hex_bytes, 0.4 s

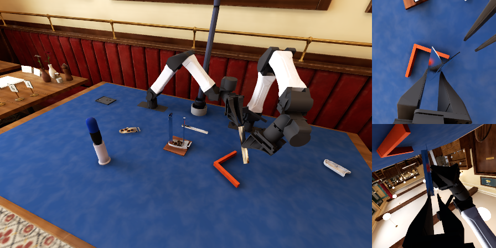R 248 412 593, 10 0 -99, 98 -16 10, 15. L 261 454 508, -38 93 5, 72 26 65, 29. Camera 560, 2 58 81, 100 -4 0

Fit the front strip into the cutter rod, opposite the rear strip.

80B7F981A7F87F780CCB38127FA8027EC8107C0A6D
